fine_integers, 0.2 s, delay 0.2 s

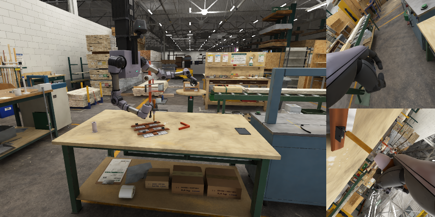R 356 21 928, 60 79 -8, -80 59 -13, 0, tips 35 63 103, 21 37 68, 5 36 68, -11 32 64, -25 29 62. L 503 772 1058, 0 1 -100, -78 -63 0, 2, tips 16 -34 109, 22 -58 110, 5 -43 74, -11 -40 66, -27 -38 59. Base. Camera 1084 -1553 1384, -39 88 -26, 92 40 0
35608,2056,92750,-8499,14605,5995,0,3527,6303,10315,2109,3725,6838,500,3570,6845,-1057,3155,6431,-2524,2924,6174,50289,77233,105785,-28314,13467,51,164,1555,-3407,10854,2186,-5808,11001,500,-4334,7441,-1127,-3967,6584,-2703,-3751,5918,0,0,0

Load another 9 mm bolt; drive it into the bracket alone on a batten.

35579,2069,92093,-8521,14666,5996,0,3393,6507,10228,2010,4628,5642,800,4568,5840,-957,4353,5230,-2524,4025,4675,50304,77231,105792,-28310,13464,43,161,1560,-3386,10884,2194,-5801,11004,500,-4335,7451,-1144,-3965,6594,-2730,-3745,5927,-1,0,0
